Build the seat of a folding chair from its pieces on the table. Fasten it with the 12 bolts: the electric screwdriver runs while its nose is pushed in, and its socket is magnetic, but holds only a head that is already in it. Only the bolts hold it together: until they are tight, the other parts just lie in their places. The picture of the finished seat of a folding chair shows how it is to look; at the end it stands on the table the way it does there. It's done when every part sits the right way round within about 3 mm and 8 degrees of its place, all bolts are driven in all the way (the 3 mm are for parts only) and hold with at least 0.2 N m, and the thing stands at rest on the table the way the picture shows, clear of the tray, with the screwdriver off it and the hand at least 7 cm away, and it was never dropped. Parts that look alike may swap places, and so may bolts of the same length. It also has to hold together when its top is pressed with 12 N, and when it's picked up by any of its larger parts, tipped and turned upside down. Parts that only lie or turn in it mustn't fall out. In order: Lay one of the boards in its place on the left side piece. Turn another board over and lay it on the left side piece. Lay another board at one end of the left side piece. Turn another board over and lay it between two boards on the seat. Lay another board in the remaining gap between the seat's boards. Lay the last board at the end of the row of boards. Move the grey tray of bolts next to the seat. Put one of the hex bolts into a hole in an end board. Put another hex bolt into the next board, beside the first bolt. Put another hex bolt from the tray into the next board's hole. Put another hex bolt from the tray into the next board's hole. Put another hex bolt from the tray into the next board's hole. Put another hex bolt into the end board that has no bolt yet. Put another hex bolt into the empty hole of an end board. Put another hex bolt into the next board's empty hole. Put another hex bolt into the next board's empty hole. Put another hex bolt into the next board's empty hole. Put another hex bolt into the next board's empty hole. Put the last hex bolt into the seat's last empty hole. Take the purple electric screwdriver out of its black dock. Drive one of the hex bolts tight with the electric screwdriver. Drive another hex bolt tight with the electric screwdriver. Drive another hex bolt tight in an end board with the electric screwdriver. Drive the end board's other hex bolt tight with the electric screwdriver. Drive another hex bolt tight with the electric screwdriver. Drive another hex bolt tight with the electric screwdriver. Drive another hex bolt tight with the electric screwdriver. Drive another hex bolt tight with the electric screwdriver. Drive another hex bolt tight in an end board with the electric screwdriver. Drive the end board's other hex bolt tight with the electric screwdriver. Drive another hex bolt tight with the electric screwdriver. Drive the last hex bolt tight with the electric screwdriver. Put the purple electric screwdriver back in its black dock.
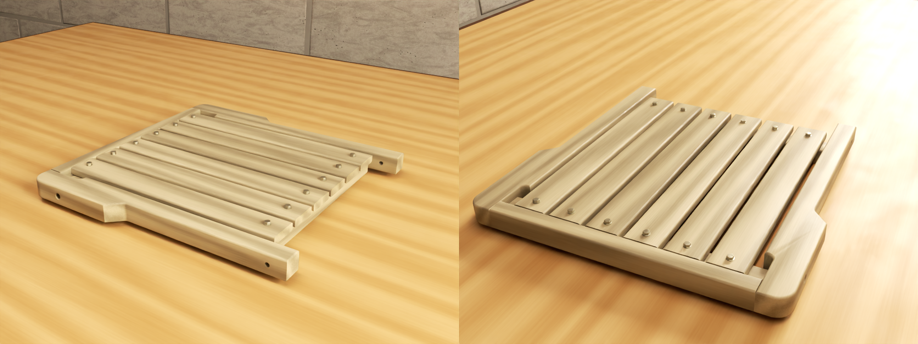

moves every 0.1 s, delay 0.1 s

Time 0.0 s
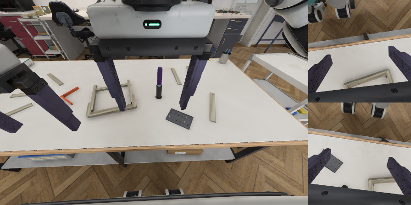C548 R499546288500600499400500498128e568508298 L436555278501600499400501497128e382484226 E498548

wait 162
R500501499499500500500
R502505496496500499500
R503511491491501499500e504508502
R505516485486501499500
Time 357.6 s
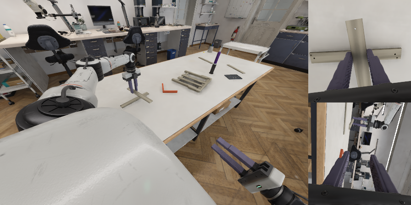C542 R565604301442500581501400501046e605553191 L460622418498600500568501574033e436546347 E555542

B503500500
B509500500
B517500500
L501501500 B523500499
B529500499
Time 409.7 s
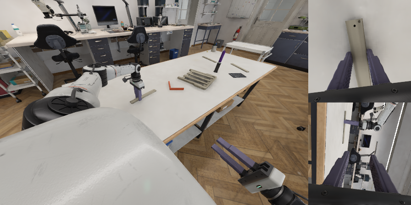C542 R565604301442500581501400501046e605553191 L467638413500600498434501575032e439552347 E555542

L500500500500500500490
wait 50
R499500501500500500504 L500498500
R494500509 L500489500
R487500519 L501478499500501500500
R481500526 L508471493500509500500
R478500530 L517470485500519500500
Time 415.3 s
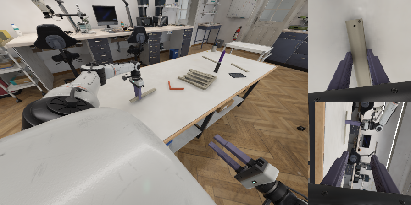C542 R562604305442500581501400501050e604555194 L468633413500600498434501575032e437550347 E555542

R481500527 L524474479500525500500
R486500520 L527480477499528500500
R491500513 L528484476499530500500
R494500508 L529486476499530499500
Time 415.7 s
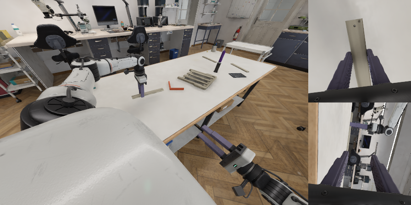C542 R554604316441500581501400501050e601558203 L477622405499600499464501593032e432546346 E555542

R496500505 L529486476500530499500
R498500503 L529486476500530500500
R499500502 L528486475499530500500
R500500501 L527486475499530500500
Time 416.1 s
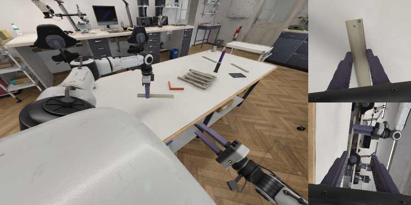C542 R552604319442500581501400501050e600559205 L490615395499600500511500599032e433545346 E555542

L528486476500530500500e509498504
Re500497502 L529486476500530500500
L527486477499528500500
L524488480499525500500
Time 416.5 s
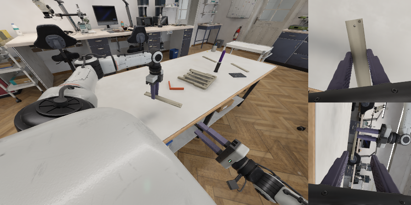C542 R552604319442500581501400501050e600558205 L503609384498600500555501584032e437544347 E555542

L519491484499520500500
L513494488500514500500
L508496492500509499500
L506497495500506499500
